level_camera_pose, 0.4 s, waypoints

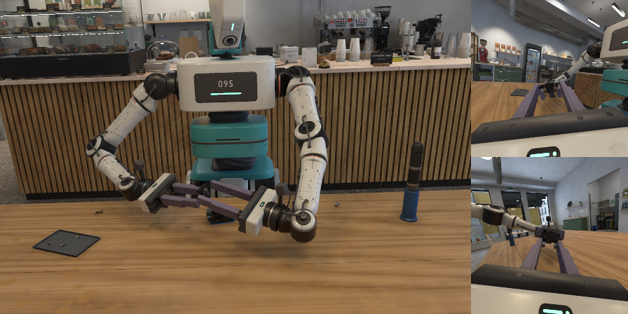R -113 438 945, 86 -9 -51, -47 27 -84, 38. L -84 414 921, -88 -16 45, 48 -26 84, 55. Base. Camera 552, -1 33 95, 100 4 0
R472610486586491449453527416038 L479604480412484545548474584055 B500500500

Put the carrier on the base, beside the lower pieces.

R472610486586491449453527416032 L475603482412482545548475584055
